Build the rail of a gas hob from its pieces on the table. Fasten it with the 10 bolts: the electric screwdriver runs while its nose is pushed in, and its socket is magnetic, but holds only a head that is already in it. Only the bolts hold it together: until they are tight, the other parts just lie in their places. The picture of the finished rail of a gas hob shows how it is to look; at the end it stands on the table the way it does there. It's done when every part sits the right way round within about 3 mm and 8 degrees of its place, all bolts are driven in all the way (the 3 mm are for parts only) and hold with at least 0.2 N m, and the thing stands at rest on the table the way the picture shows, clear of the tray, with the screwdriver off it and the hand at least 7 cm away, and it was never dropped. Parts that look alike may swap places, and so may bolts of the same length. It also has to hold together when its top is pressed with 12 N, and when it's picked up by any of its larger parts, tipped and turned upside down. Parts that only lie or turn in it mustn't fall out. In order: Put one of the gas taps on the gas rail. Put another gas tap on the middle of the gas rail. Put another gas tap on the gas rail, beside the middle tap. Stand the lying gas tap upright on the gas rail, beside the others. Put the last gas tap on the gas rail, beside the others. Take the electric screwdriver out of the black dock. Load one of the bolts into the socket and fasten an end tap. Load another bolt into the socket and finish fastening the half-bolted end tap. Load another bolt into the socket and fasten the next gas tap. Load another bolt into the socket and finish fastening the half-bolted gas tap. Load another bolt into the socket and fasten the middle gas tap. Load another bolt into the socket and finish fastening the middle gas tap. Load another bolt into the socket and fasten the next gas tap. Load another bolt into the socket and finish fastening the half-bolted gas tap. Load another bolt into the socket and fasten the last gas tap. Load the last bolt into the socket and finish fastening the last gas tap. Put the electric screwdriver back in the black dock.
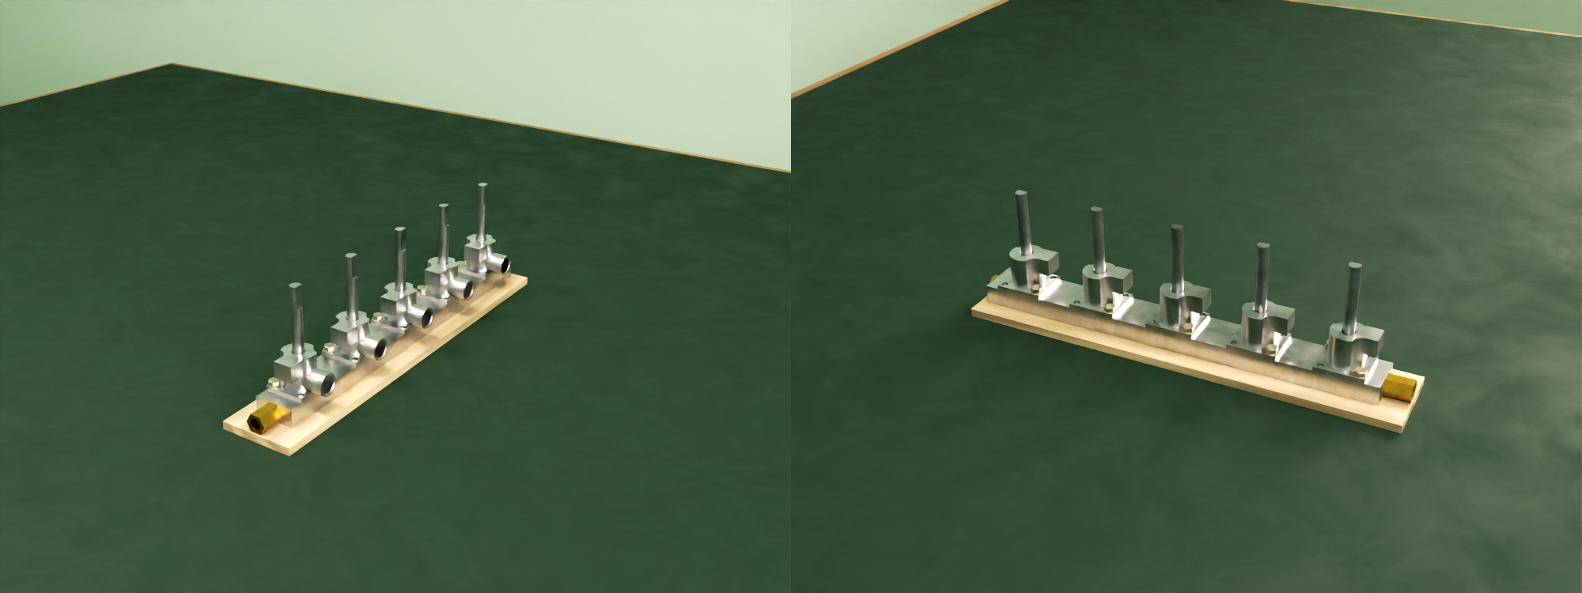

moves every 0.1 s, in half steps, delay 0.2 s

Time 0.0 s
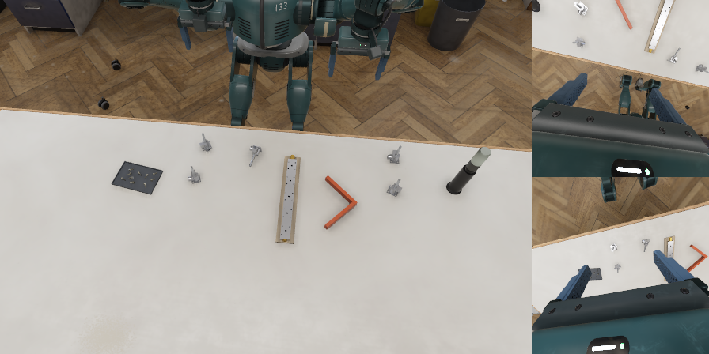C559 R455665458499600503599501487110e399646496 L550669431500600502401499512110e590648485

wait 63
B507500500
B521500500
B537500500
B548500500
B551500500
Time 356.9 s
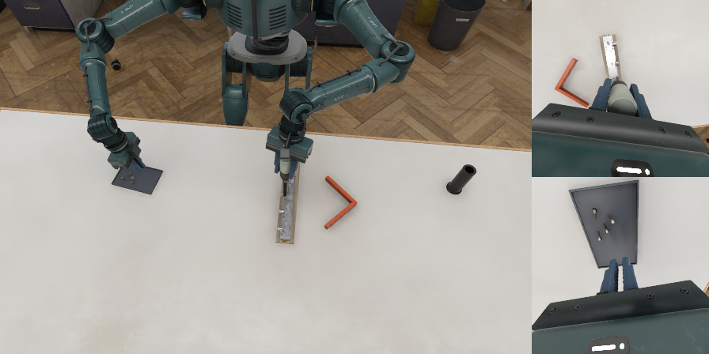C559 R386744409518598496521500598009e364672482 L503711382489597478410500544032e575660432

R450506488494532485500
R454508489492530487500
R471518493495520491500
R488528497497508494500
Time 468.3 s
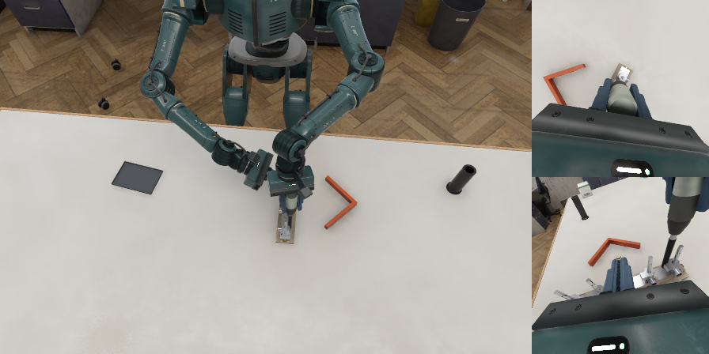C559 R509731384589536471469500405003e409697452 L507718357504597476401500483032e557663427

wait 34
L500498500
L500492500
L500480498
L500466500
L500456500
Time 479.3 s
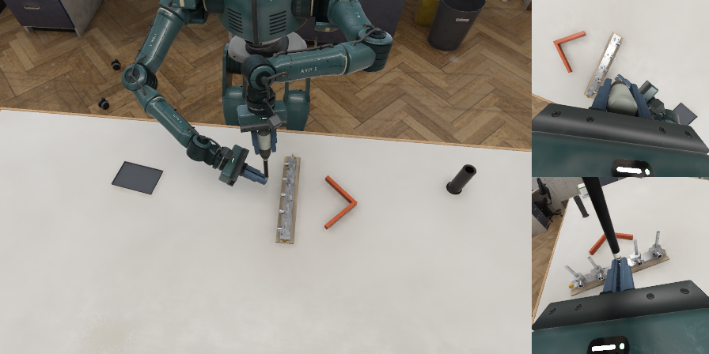C559 R491728386589536472469501405003e395695458 L491688384504597476401500484032e557647429

L500508500
L500506500
L500504500500506500500
L498502500500520500500
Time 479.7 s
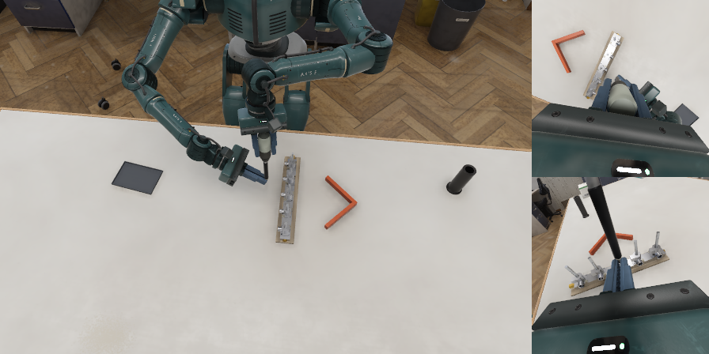C559 R491727386589536472469501405003e395695458 L491691384504597476401500484032e558649429

L498502500500532500500
L498502500500536500500
L498498502500536500500
L496498502500536500500
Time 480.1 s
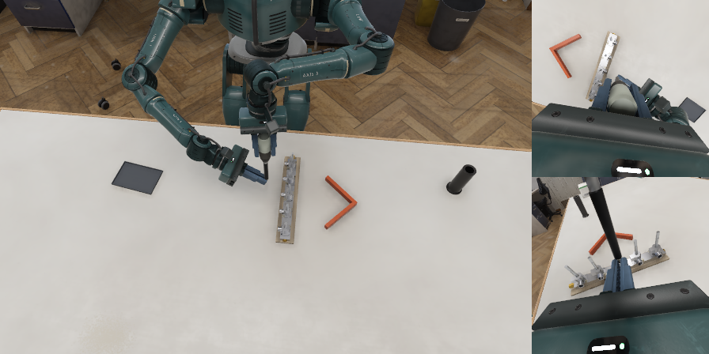C559 R491727385589536472469501405003e395695458 L490691384501597476400500497032e559650429

L496498500500536500500
L496500500502536500500
L498500502500536502500e512500503
L498500502500536502500
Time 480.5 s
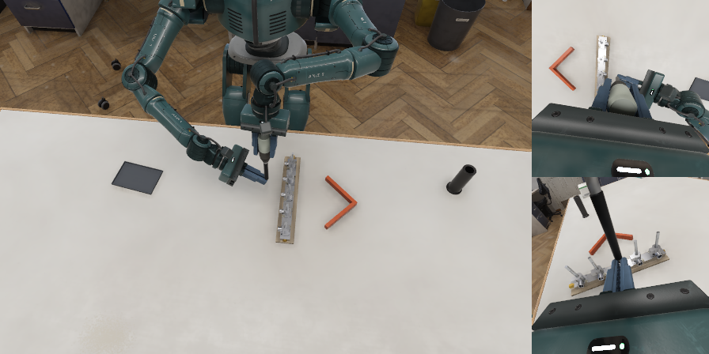C559 R491727386589536472469501405003e395695458 L490691385494597476403500525032e562651429

L498498502500536500500
L496498502500536500500
L498500502500536500500
L498500502502538500500
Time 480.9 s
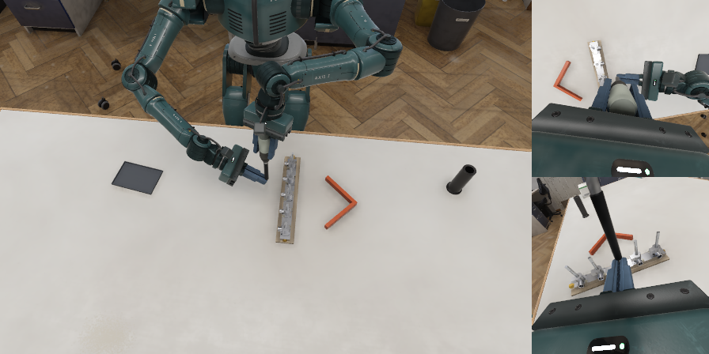C559 R491728386589536472469501405002e395695458 L490691385488597479414500550032e564652430

L498500502502536500500
L498500502500536500500
L498498502500530500500
L500498502500516500500
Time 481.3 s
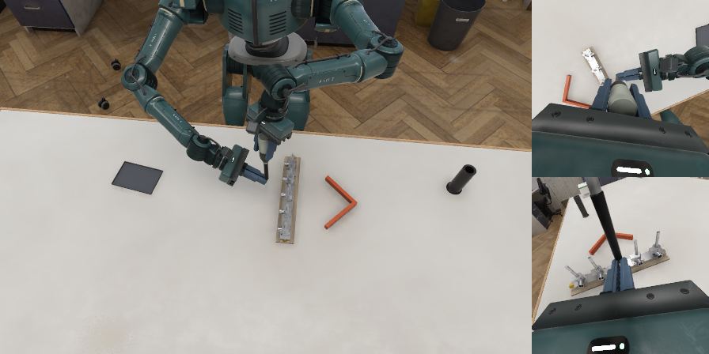C559 R491728386589536472469501405003e395695458 L490692386482597483431500572032e565653430

L500496502
hold
hold
hold
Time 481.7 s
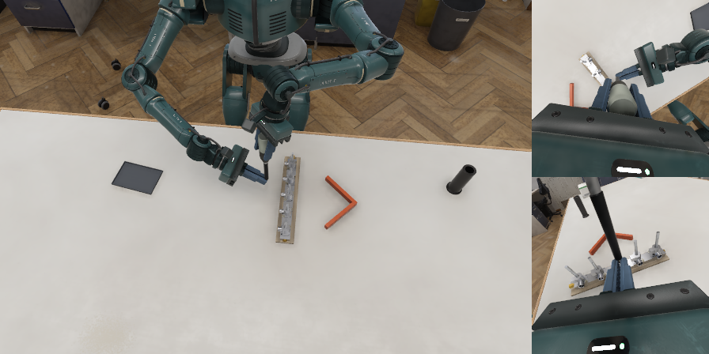C559 R491727386589536472469501405003e395695458 L490691387480597486442500581032e566654430

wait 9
R500502500500500500514
R500502500500500500507
hold
hold
R494498503 L502496496
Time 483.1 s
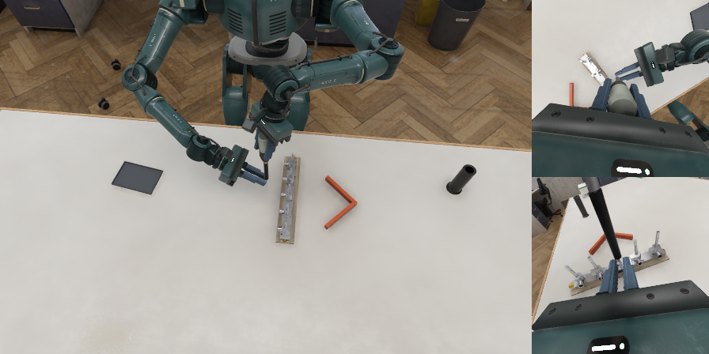C559 R491728386589536472469501405010e395695458 L490691387480597486442500581032e566654430

R481498506 L504486485500494500500
R469496510 L508484469500484500500
R467496510 L516496446500474500500
R475498509 L522510429500468500500e477494497
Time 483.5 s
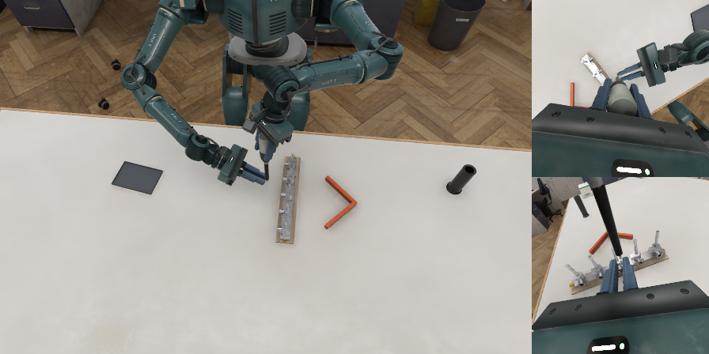C559 R489728386589536472469501405009e393695459 L490690385480597486440500580032e565654429

L525516423500464500500
L525514423498462500500
L525514421498462500500
L526520425498464500500
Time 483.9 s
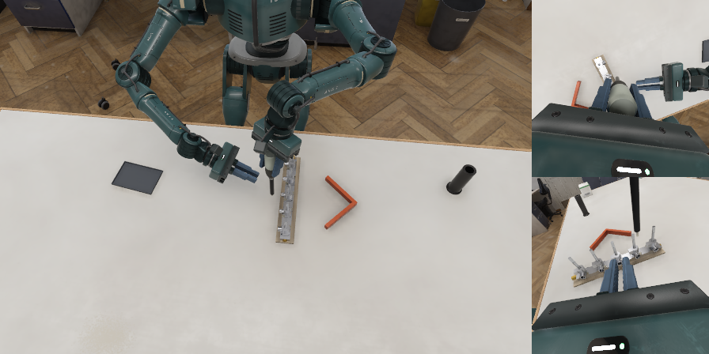C559 R483727388589536471469501405009e389695462 L494691371484597482424499565032e560653428

L519536439498470498500
L513550458500478498500
L508556479500490500500
L503554494
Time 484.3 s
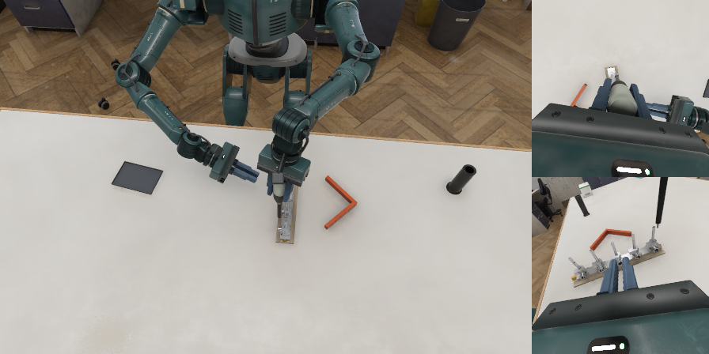C559 R484727388589536472469501405009e389695462 L499697355489597478410500543032e550655427

L502546500
L500532500
L500514500
hold
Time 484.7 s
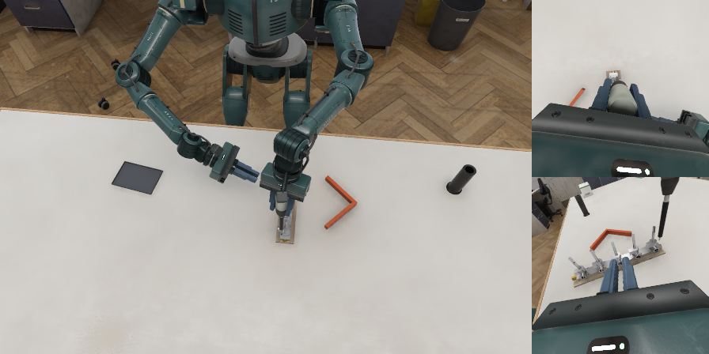C559 R484727388589536472469501405009e389695462 L500709352490597478408500539032e549661427

L500498502
hold
hold
hold
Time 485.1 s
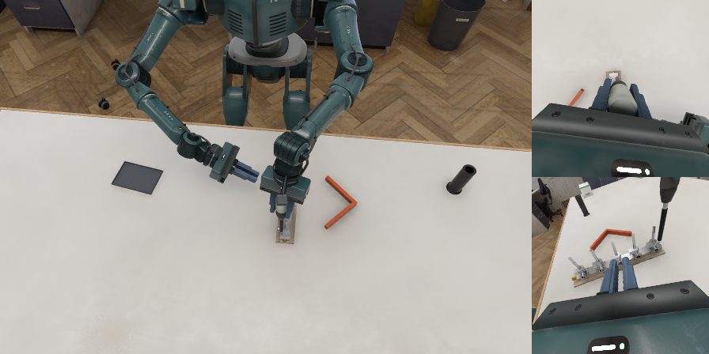C559 R484727388589536472469501405009e389695462 L500711352490597478408500539032e549662426

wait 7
L500500500
L500504500
L500510500e502498500
L500512500
L500510502
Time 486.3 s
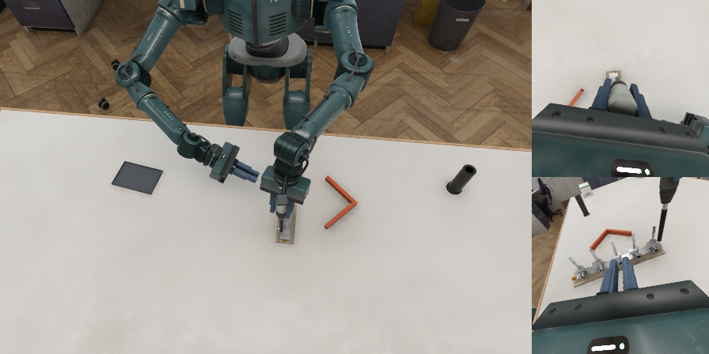C559 R484727388589536472469501405009e389695462 L500711352490597478408500539032e549662426

L500510502
L500508502
L500508500
hold
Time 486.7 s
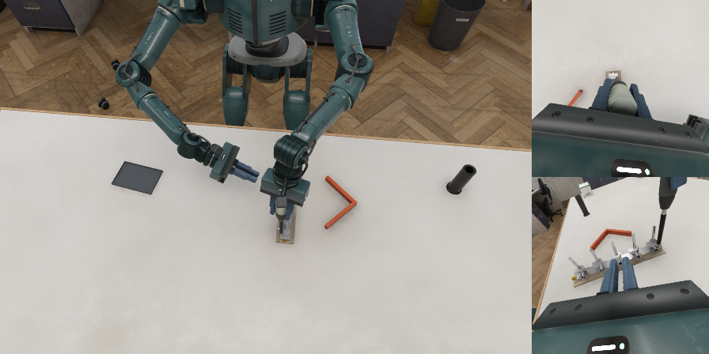C559 R484727388589536472469501405009e389695462 L500714352490597478408500539032e549663427

L502502500
L502500502
L502498504
L500496504
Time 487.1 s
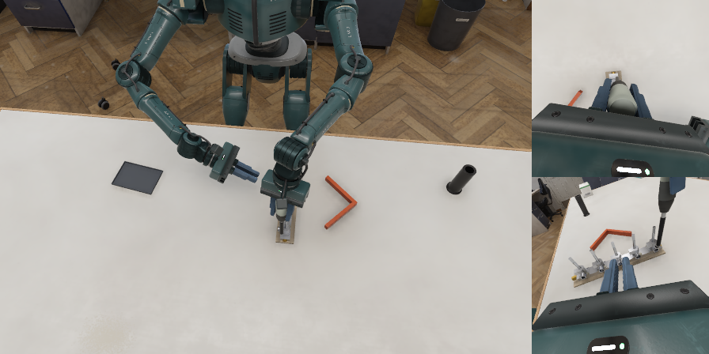C559 R484727388589536472469501405009e389695462 L500716352491597478408500539032e549664427

L498498504
L496498502
L498498500
L498498498
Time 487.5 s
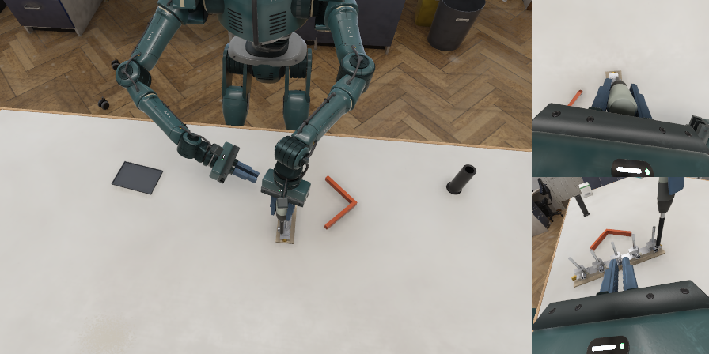C559 R484727388589536472469501405009e389695462 L500716353490597477408500539032e550664427

L500502500
L500504502
hold
hold
